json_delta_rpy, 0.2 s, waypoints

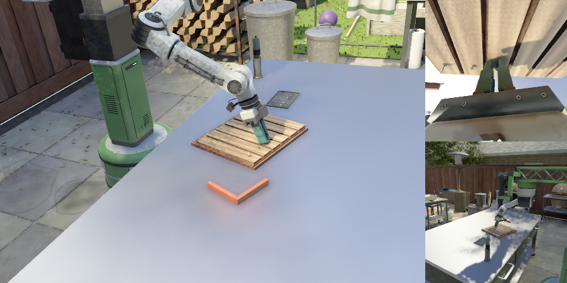R 745 -297 797, 34 -3 -94, 0 100 -4, 13. Base. Camera 1254 -1514 1559, -44 75 -50, 89 45 -10

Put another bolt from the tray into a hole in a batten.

{"arm": {"position": {"x": 0.0, "y": 0.1, "z": 0.0}, "rotation": {"roll": -0.1, "pitch": 0.0, "yaw": 0.0}}}
